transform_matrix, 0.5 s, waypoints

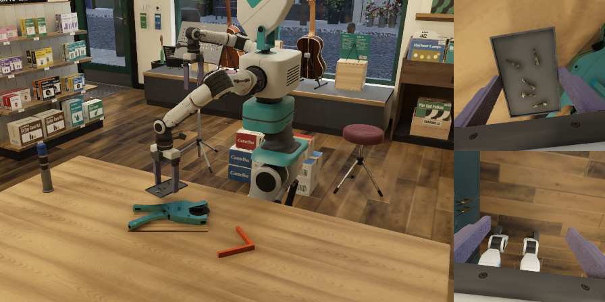R 486 -63 335, 0 0 -100, -1 -100 0, 128. L 259 547 70, 0 0 -100, -96 27 0, 96. Base. Camera -666 1870 868, 41 -83 -37, -89 -45 1
right matrix: 1.000 -0.006 -0.002 0.486 -0.006 -1.000 0.001 -0.063 -0.002 -0.001 -1.000 0.335; gripper: 0.128
left matrix: -0.271 -0.963 -0.004 0.259 -0.963 0.271 -0.002 0.547 0.003 0.003 -1.000 0.070; gripper: 0.096
base: 0.000 0.000 0.000

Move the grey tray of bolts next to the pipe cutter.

right matrix: 1.000 -0.007 -0.001 0.485 -0.007 -1.000 0.002 -0.064 -0.001 -0.002 -1.000 0.335
left matrix: -0.271 -0.963 -0.003 0.258 -0.963 0.271 -0.001 0.547 0.002 0.002 -1.000 0.074; gripper: 0.086
base: 0.091 0.000 0.001
